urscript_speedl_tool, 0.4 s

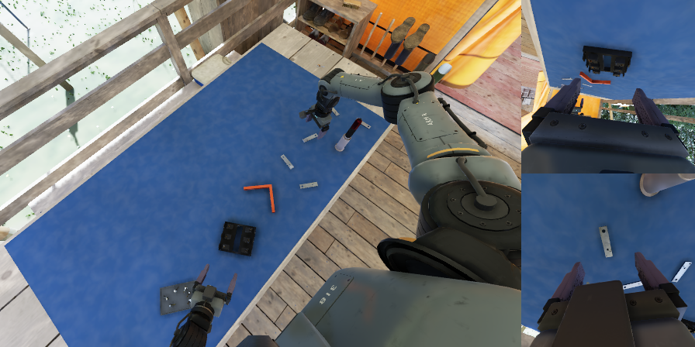R 256 837 558, -1 100 1, 44 2 -90, 94. L -141 804 -66, 21 67 71, -96 0 28, 94. Base. Head -43 69. Camera 946, 0 93 36, 100 0 0

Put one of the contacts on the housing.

speedl(in_tool([0.000, -0.001, 0.075, 0.00, 0.00, 0.00]), a=5) # right
rq_move(0) # right
speedl(in_tool([0.056, 0.000, 0.050, 0.00, 0.00, 0.00]), a=5) # left
rq_move(0) # left
set_base([0.000, 0.000, 0.000])
set_head([0.00, 0.00])
